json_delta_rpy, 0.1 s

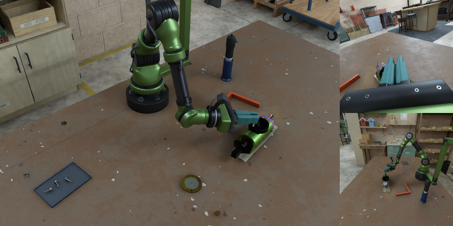R 427 102 138, 53 83 -15, 84 -54 0, 7. Camera 884 -635 871, -58 49 -65, 65 76 0

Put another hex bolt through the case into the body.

{"arm": {"position": {"x": 1.6, "y": 7.3, "z": -6.0}, "rotation": {"roll": 0.7, "pitch": -0.1, "yaw": -0.4}, "grip": 0.00}}
